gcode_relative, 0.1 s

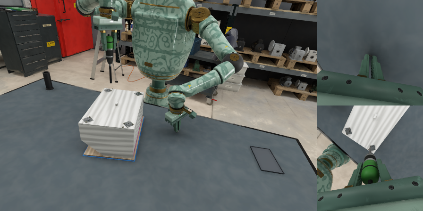R 464 -6 379, -1 0 -100, 97 -23 -1, 35. L 359 338 29, -21 7 -98, 93 -31 -22, 8. Base. Camera 1044 589 574, -76 -41 -51, -52 85 10

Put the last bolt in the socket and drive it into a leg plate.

T1 G91 G1 X0.0 Y0.0 Z0.0 A0.0 B0.0 C0.0 S24.9
T2 G91 G1 X0.1 Y-0.2 Z-0.5 A0.1 B-1.4 C3.8 S8.8
